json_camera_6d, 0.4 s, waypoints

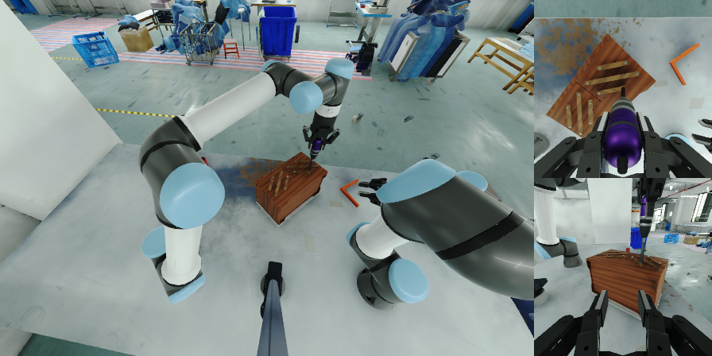R 396 46 721, -94 -16 31, 32 -75 57, 40. L 198 -131 711, 0 61 80, 99 12 -9, 35. Camera 856, 0 -60 -80
{"right": {"position": [0.396, 0.046, 0.721], "rotation": [-0.147, -0.637, -0.757, 0.319, -0.755, 0.573], "gripper": 0.040}, "left": {"position": [0.198, -0.131, 0.711], "rotation": [0.146, -0.787, 0.600, 0.989, 0.118, -0.085], "gripper": 0.035}}

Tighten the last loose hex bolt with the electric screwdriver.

{"right": {"position": [0.396, 0.046, 0.721], "rotation": [-0.148, -0.638, -0.756, 0.319, -0.754, 0.574], "gripper": 0.040}, "left": {"position": [0.176, -0.136, 0.703], "rotation": [0.146, -0.787, 0.600, 0.989, 0.118, -0.085], "gripper": 0.026}}
